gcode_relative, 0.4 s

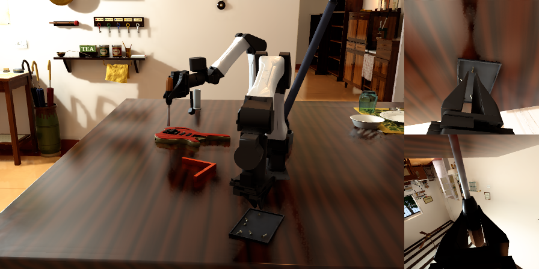R 466 -35 935, 68 73 -8, -73 68 -2, 27. L 151 646 794, 0 1 -100, -88 47 0, 14. Camera 263 1599 1262, 4 -96 -28, -100 -4 1

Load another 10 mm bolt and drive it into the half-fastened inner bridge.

T1 G91 G1 X0.0 Y0.0 Z0.0 A0.0 B0.0 C0.0 S16.9
T2 G91 G1 X-2.0 Y1.8 Z-7.4 A-0.2 B0.0 C1.9 S14.0
